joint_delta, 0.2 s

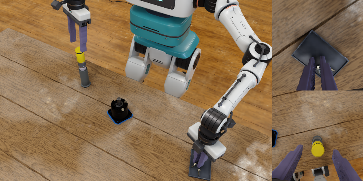R joints 100 45 -79 113 97 -103 91, 424 -188 240, 11 -4 -99, -37 -93 0, 70. L joints 75 50 -83 63 84 -81 -13, 549 420 18, 0 0 -100, 43 90 0, 12. Torso joints 317. Base. Camera 1085 457 945, -58 -33 -74, -49 87 0

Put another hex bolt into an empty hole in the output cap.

L500500500500500500495496 B500500500
